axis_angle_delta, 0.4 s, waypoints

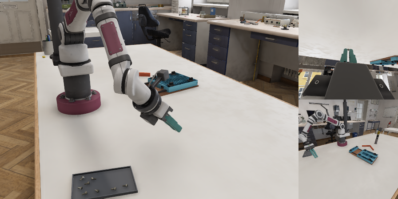R 219 -415 825, 66 22 -72, -32 95 0, 6. Camera -107 -1009 1186, 35 86 -38, 93 -38 0

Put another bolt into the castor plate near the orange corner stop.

position: 10.8 12.8 1.3; rotation: -0.23 0.41 0.88 23.7; gripper: 0.4
